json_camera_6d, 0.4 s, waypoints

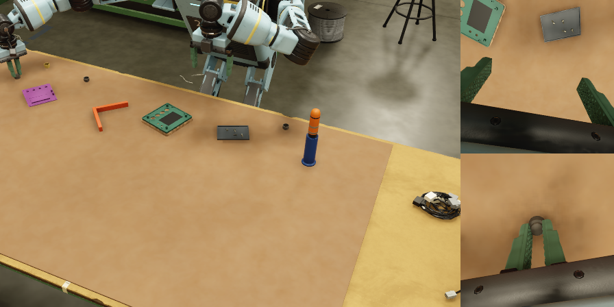R -863 -326 2155, -1 77 64, -73 43 -53, 15. L -60 -277 1720, -2 77 64, 92 27 -29, 110. Base. Camera 1161, 2 -77 -64
{"right": {"position": [-0.863, -0.326, 2.155], "rotation": [0.685, 0.473, -0.554, -0.729, 0.430, -0.533], "gripper": 0.015}, "left": {"position": [-0.060, -0.277, 1.720], "rotation": [0.397, -0.584, 0.708, 0.918, 0.268, -0.294], "gripper": 0.110}, "base": [0.000, 0.000, 0.000]}

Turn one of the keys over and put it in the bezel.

{"right": {"position": [-0.853, -0.333, 2.144], "rotation": [0.688, 0.460, -0.561, -0.725, 0.438, -0.531], "gripper": 0.005}, "left": {"position": [-0.061, -0.284, 1.716], "rotation": [0.373, -0.591, 0.715, 0.928, 0.259, -0.269], "gripper": 0.110}, "base": [0.000, 0.000, 0.000]}
